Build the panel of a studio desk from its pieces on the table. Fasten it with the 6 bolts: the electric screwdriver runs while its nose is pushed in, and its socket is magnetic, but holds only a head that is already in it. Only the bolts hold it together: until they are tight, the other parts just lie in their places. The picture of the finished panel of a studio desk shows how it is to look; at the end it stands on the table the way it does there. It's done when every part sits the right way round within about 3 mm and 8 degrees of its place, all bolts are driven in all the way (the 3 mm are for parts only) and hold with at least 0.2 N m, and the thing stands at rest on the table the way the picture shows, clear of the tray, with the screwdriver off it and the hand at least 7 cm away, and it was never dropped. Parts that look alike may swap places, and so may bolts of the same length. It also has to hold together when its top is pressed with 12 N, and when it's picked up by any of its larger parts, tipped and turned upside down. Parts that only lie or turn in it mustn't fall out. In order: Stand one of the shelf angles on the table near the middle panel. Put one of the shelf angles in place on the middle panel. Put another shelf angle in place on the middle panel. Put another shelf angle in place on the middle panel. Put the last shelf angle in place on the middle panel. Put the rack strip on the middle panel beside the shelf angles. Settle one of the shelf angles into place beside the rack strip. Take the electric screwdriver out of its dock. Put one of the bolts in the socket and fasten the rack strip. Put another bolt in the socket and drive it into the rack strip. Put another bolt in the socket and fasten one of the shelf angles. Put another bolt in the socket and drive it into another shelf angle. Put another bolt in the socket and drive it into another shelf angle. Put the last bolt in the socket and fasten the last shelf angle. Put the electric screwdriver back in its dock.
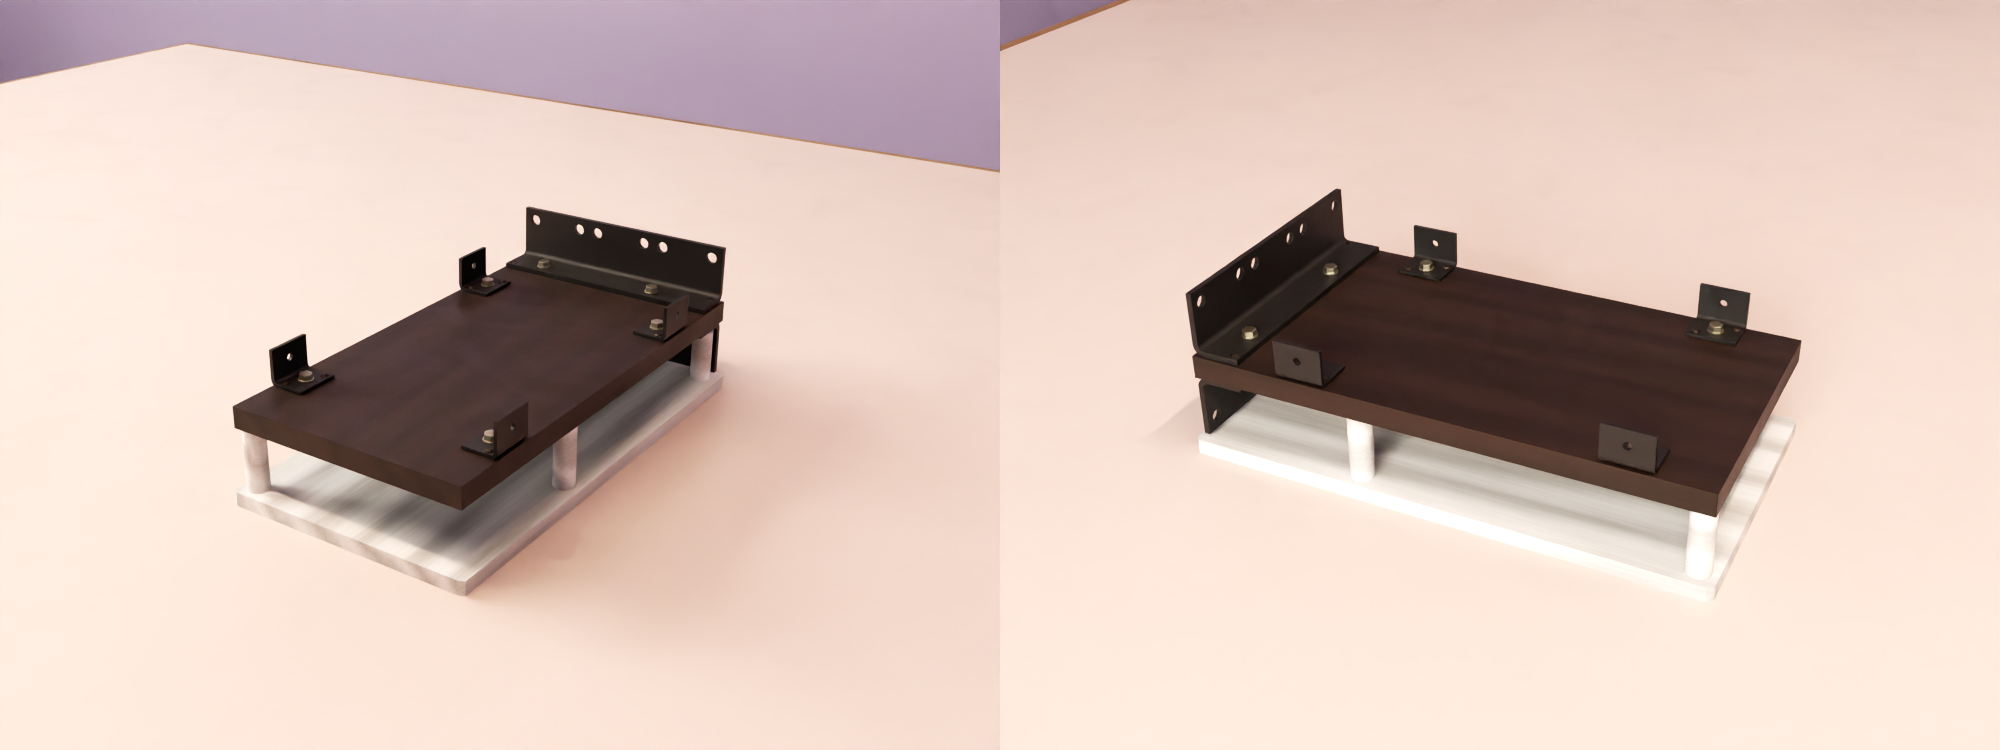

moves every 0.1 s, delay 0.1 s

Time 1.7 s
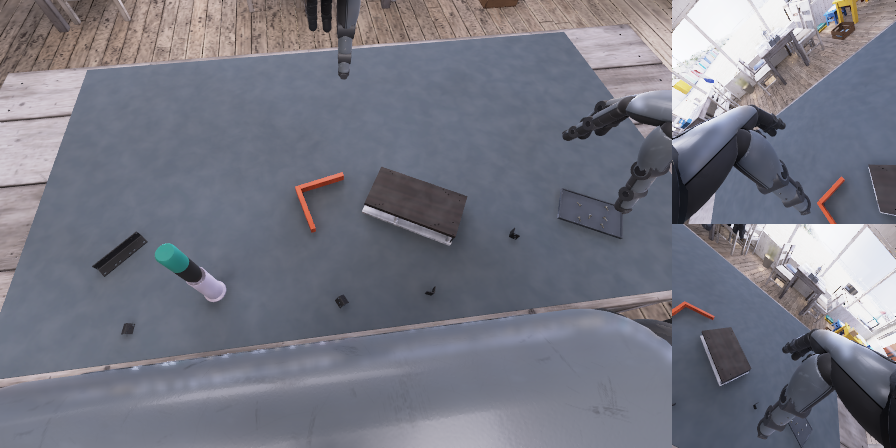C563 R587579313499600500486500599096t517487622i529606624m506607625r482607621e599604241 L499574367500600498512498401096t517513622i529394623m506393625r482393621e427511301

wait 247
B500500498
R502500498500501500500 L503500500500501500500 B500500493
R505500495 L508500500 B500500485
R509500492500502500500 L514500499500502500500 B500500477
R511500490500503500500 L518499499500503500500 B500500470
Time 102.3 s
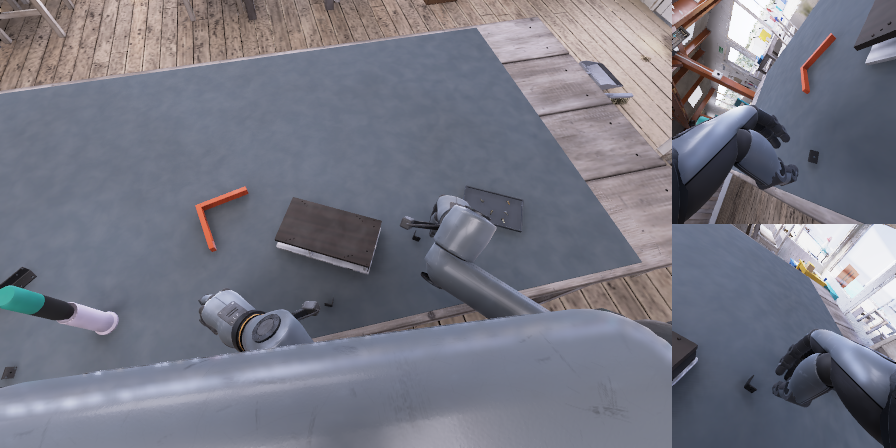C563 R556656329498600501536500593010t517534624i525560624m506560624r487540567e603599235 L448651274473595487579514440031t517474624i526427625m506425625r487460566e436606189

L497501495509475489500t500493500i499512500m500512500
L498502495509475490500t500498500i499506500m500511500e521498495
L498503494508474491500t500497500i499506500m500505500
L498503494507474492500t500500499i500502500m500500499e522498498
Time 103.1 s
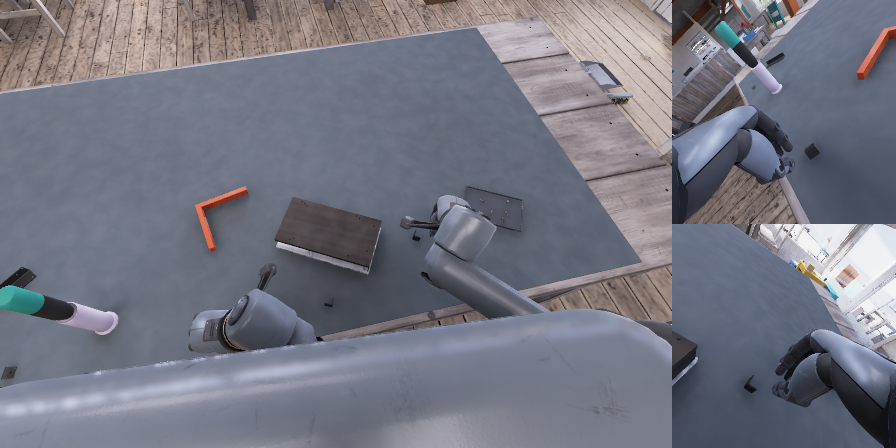C563 R556656329498600501536500593010t517534624i525560624m506560624r487540567e604599235 L448656270502600500600498503005t517463622i525442624m506440624r487460564e452603185

Lr500500497
Lt500499500r500500497
Lr500500497
Lt500505502i500497501m500499501r500500505
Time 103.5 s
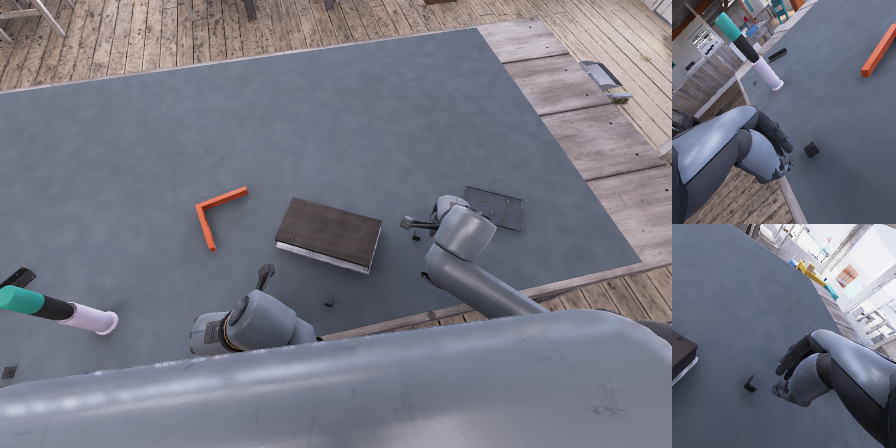C563 R556656329498600501536500593010t517534624i525560624m506560624r487540567e604599235 L448656270502600500600498504003t517461622i524442624m506441623r487460560e453603185

hold
hold
Lr500500502
hold
hold
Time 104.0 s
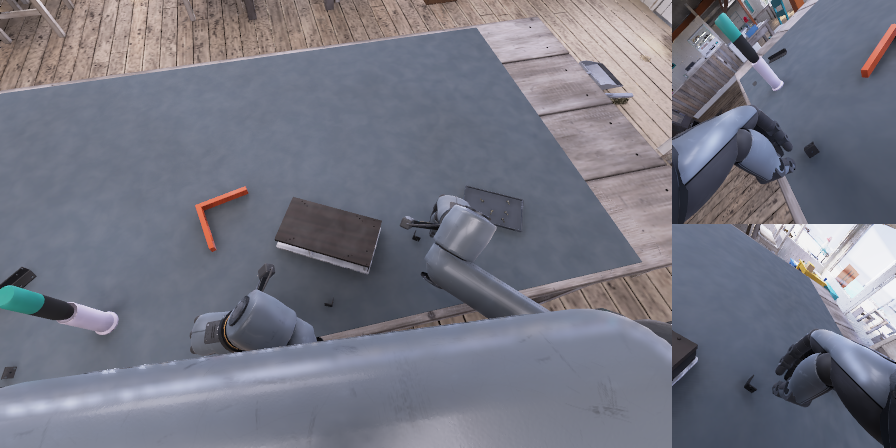C563 R556656329498600501536500593010t517534624i525560624m506560624r487540567e604599235 L448656270502600500600498504010t517466624i525440625m506440624r487460566e453603185

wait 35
Lt499503501i500496501m500501499
Lt499514503i501484503m500509491
Lt500526502i503471502m500518473
Lt501535499i503469500m500513461
Lt501528497i502473496m500507465
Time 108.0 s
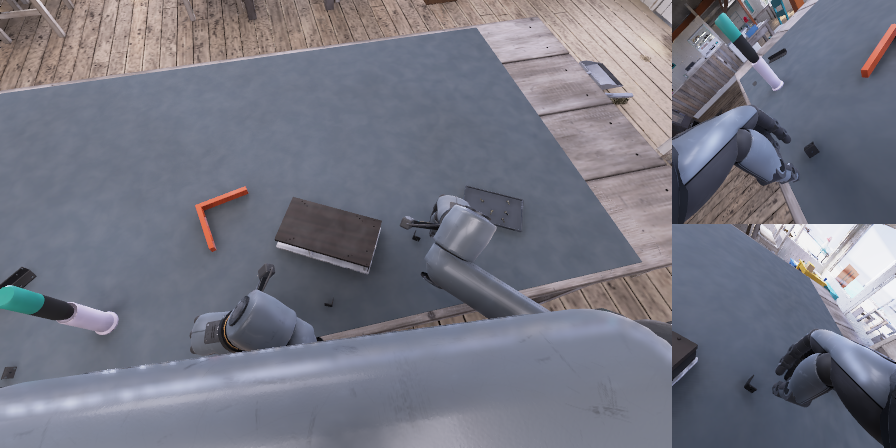C563 R556656329498600501536500593010t517534624i525560624m506560624r487540567e604599235 L448656270502600500600498504040t517491626i527412628m506457597r487460566e453603185

Lt501519497i502483496
Lt500512497
Lm500499496
Lm500499497
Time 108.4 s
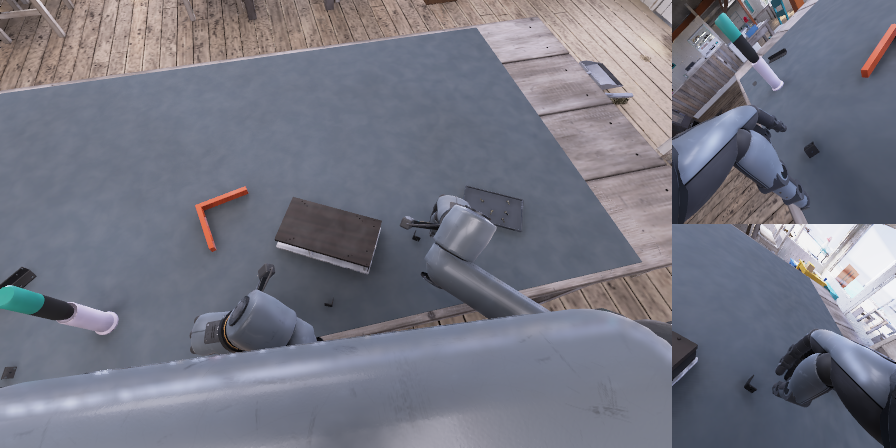C563 R556656329498600501536500593010t517534624i525560624m506560624r487540567e604599235 L448656270502600500600498504067t517511622i529398625m506457577r487460566e453603185

hold
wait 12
L499500500500501499500t500492502i500501500
L494500502503510496500t500486502i500506500e476495491
L489500504507520493500t500483501i499510500e449488483
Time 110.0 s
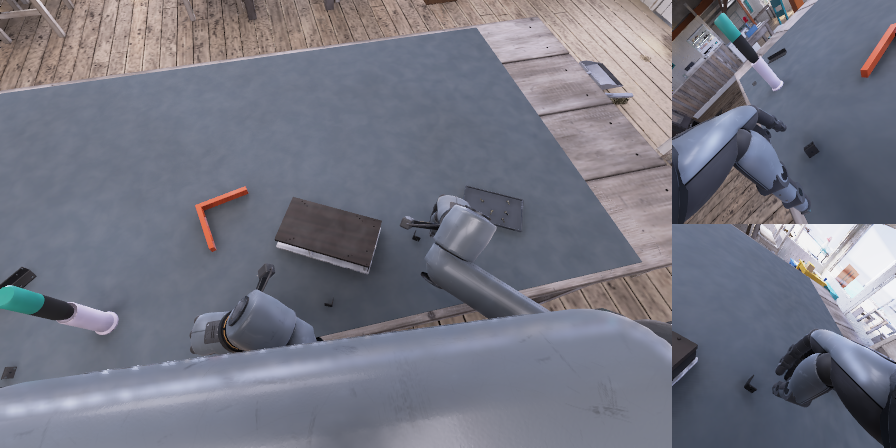C563 R556656329498600501536500593010t517534624i525560624m506560624r487540567e603599235 L448656270503600501600497501064t517509623i528401626m506456575r487460566e448602184

L486499504509525491500i499509499e439478479
L485499504509527489500t499490499i499509499
L486498504510528489500t500489500i499510500
L487498505510528490500t500486500i499512500
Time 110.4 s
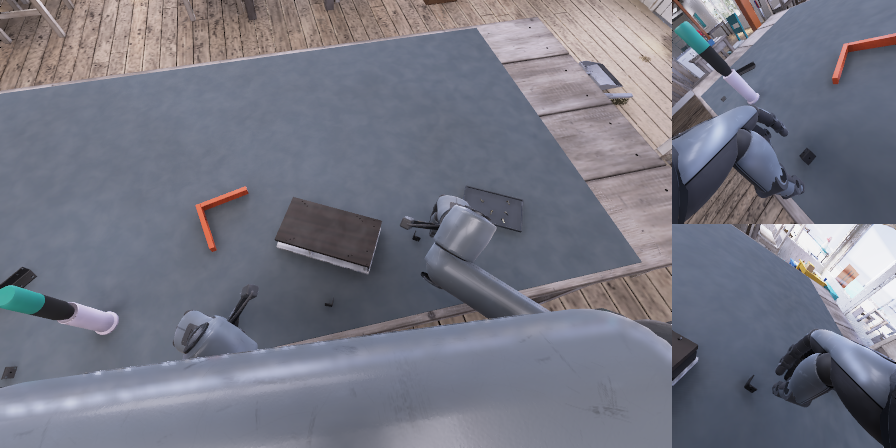C563 R556656329498600501536500593010t517534624i525560624m506560624r487540567e604599235 L442657272520598509592485463041t517492623i527413625m506456575r487460566e424590176

L487498505510528490500i499512500e445457495
L486498506510528489500t500501500i500501500
L485499506510528489500t500498500i500504500m500500498r500500499
L485499506510528489500t500495499i500505499m500500497r500500497
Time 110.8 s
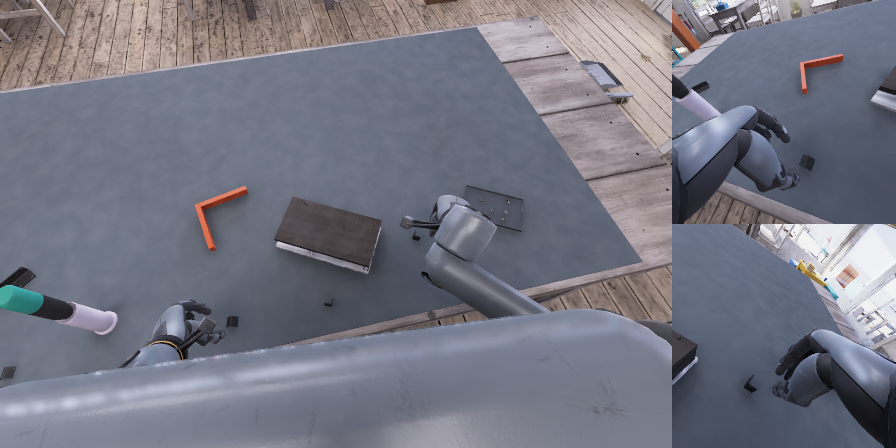C563 R556656329498600501536500593010t517534624i525560624m506560624r487540567e604599235 L435655274539592511565481426027t517483624i526423625m506456575r487460566e401571177

L486501506510527489500m500500497
L487503507510526490500t500494499i499506499m500500497r500500497
L488509506507520492500t500495500i500504500m500500497r500500497
L491513504504512495500i500504500m500500497r500500497
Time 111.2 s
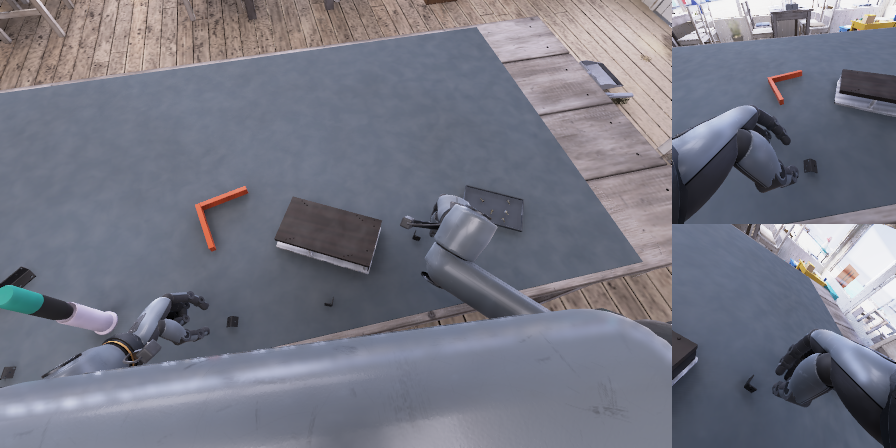C563 R556656329498600501536500593010t517534624i525560624m506560624r487540567e604599235 L430657277555583504528486405017t517476623i526430624m506456571r487460563e388562187

L496510502502505498500t500504501i500497501m500500504r500500504
L499504500
hold
hold
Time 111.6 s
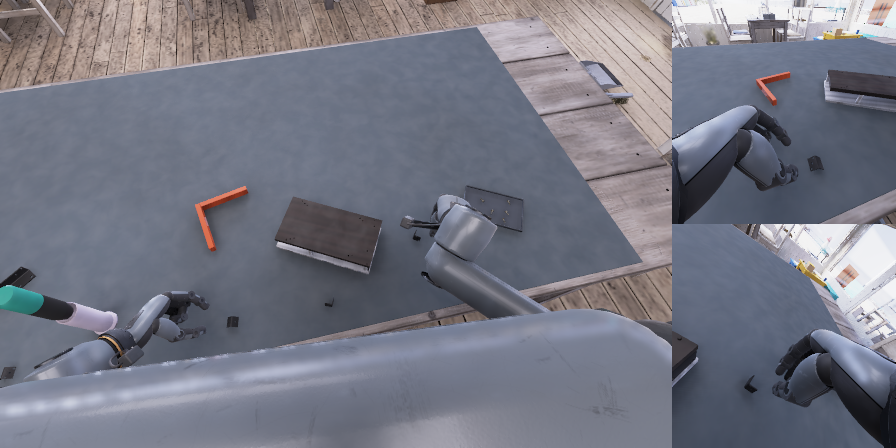C563 R556656329498600501536500593010t517534624i525560624m506560624r487540567e604599235 L428660278558581502521487403019t517478624i526428625m506456574r487460566e387563189

hold
hold
hold
hold
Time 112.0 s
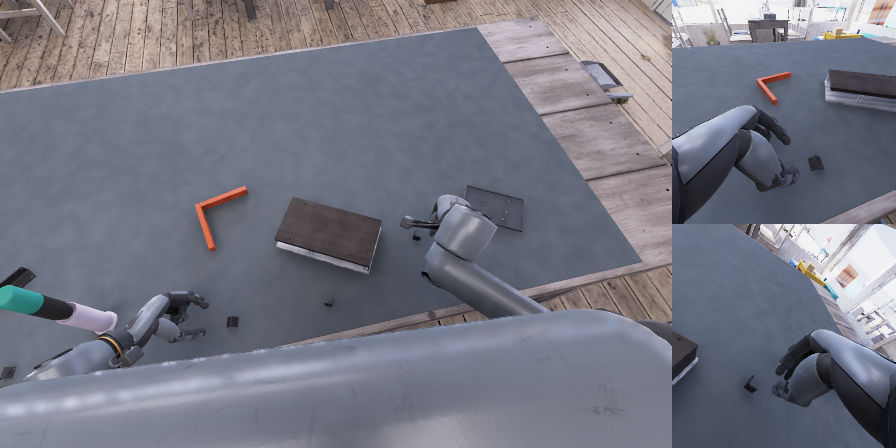C563 R556656329498600501536500593010t517534624i525560624m506560624r487540567e604599235 L428660278558581502521487403021t517479624i526428625m506456575r487460566e387563189

hold
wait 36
L505501500
L517504499
L526506499
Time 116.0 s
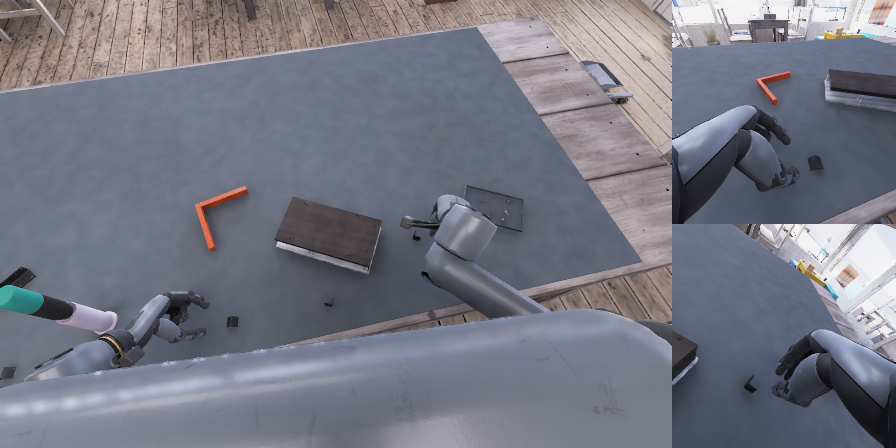C563 R556656329498600501536500593010t517534624i525560624m506560624r487540567e604599235 L430661278558582502521487403021t517479624i526428625m506456575r487460566e388565188

L528507499501500500500
L523510499
L512513499
L503513499
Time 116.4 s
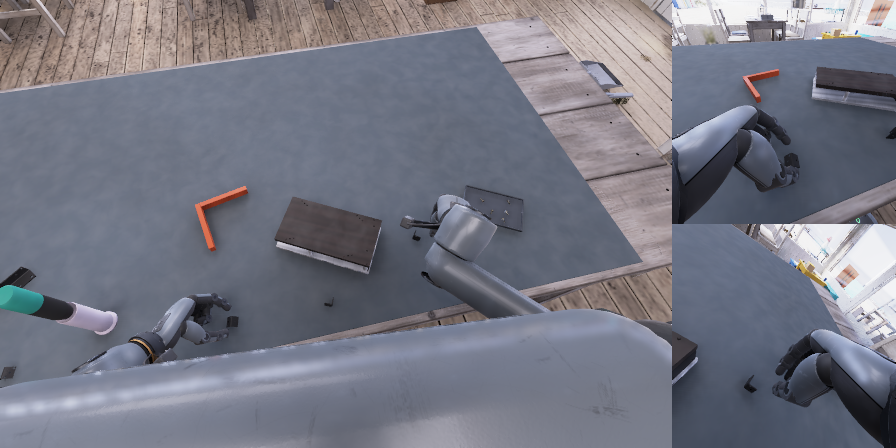C563 R556656329498600501536500593010t517534624i525560624m506560624r487540567e604599235 L440665278558581503521488403021t517479624i526428625m506456575r487460566e393573186

L500507500
hold
hold
hold
hold
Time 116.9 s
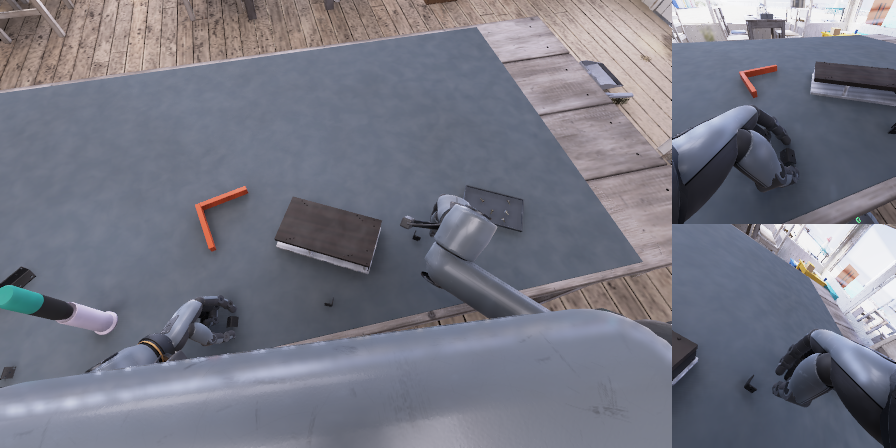C563 R556656329498600501536500593010t517534624i525560624m506560624r487540567e604599235 L441667277558581503521488403021t517479624i526428625m506456575r487460566e393575186

L499501500
hold
L500502499
L500503499
L500500500
hold
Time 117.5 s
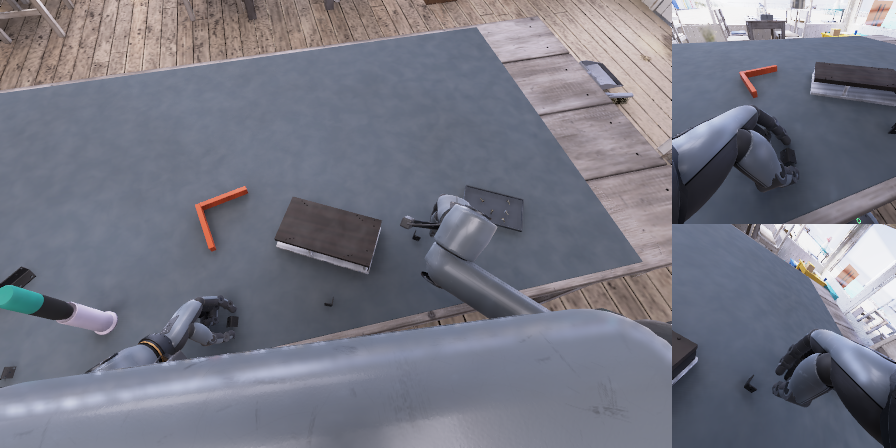C563 R556656329498600501536500593010t517534624i525560624m506560624r487540567e604599235 L441667278558581503521489403021t517479624i526428625m506456575r487460566e394575186

L500500500
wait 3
Lt500497500i500502500
L500500499t500494500i500505500
hold
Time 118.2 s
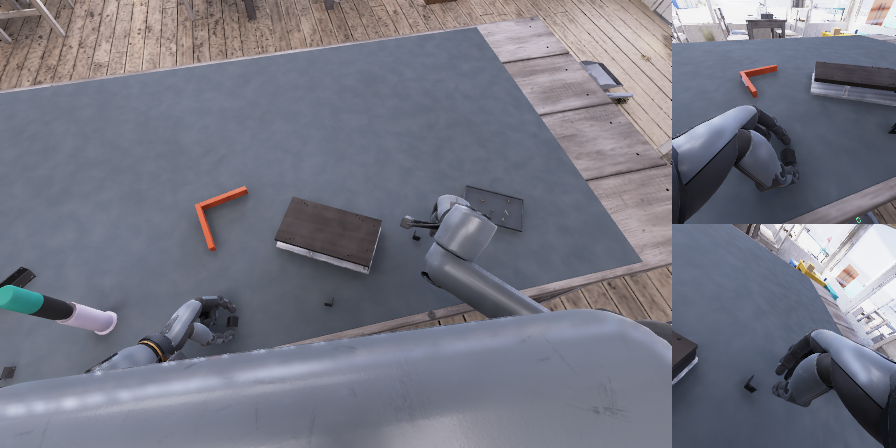C563 R556656329498600501536500593010t517534624i525560624m506560624r487540567e604599235 L441667277558581503521488403019t517478624i526429625m506456575r487460566e394575186

Lt500495500i500506500
Lt500496500i500506500
Lt500496500i500506500
Lt499496500i499506500
